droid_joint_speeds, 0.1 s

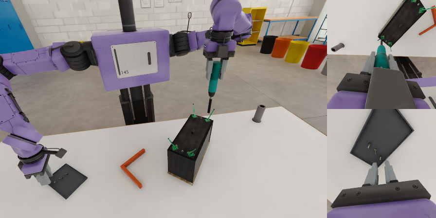R joints 58 93 91 118 -89 -78 142, 357 -445 802, 0 -12 -99, 100 2 0, 22. L joints 117 70 88 126 -21 -130 86, 378 250 1116, 1 0 -100, -34 -94 0, 37. Torso joints 761. Base. Camera 824 -102 1334, -79 25 -56, 33 94 -4

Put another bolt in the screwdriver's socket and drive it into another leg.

[0.00, 0.00, 0.00, 0.00, 0.00, 0.00, 0.00, 0.77, 0.00, 0.00, 0.00, 0.00, 0.00, 0.00, 0.00, 1.00, 0.000, 0.000, 0.000, 0.00]
